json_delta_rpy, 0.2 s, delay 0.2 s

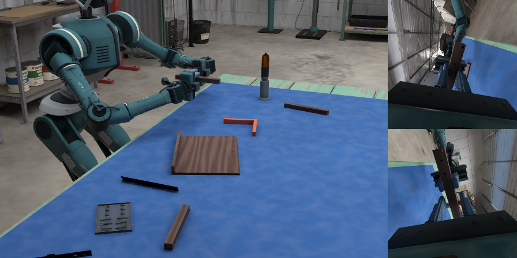R 470 97 149, -1 100 0, 1 0 100, 34. L 434 105 149, 0 -100 0, -1 0 -100, 18. Base. Camera 1293 -1802 747, -38 85 -37, 92 40 -1

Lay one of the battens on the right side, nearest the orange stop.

{"right": {"position": {"x": 0.1, "y": 0.4, "z": -0.2}, "grip": 0.00}, "left": {"grip": 0.00}}
